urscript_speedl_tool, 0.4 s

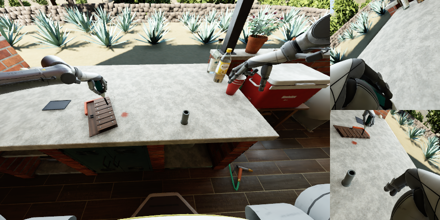R 357 273 420, 0 100 0, -79 0 61, 104, tips 9 -10 133, 26 112 135, 7 112 136, -11 43 71. L -388 405 551, 0 100 7, -50 6 -86, 22, tips 16 -32 133, 25 -65 135, 6 -75 136, -12 -65 131. Base. Camera 554, 0 72 69, 100 0 0

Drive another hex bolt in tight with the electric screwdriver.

speedl(in_tool([0.000, 0.000, 0.000, 0.00, 0.00, 0.00]), a=5) # right
rq_move(1) # right
set_thumb([0.000, 0.000, 0.000]) # right
set_index([0.000, 0.000, 0.000]) # right
set_middle([0.000, 0.000, 0.000]) # right
set_ring([0.000, 0.000, 0.000]) # right
speedl(in_tool([0.000, 0.000, 0.000, 0.00, 0.00, 0.00]), a=5) # left
rq_move(239) # left
set_thumb([0.000, 0.000, 0.000]) # left
set_index([0.000, 0.000, 0.000]) # left
set_middle([0.000, 0.000, 0.000]) # left
set_ring([0.000, 0.000, 0.000]) # left
set_base([0.000, 0.000, 0.000])
